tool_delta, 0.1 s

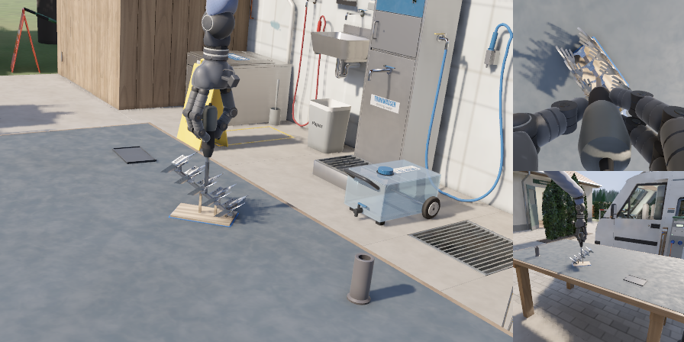R -79 435 1546, -2 100 -1, -79 -2 -62, 19, tips 0 -21 176, 15 21 178, -15 20 178. Base. Camera 657, 3 32 95, 100 -8 0

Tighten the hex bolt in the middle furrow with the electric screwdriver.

R500500501500500500485t500520492i500483494m500485495
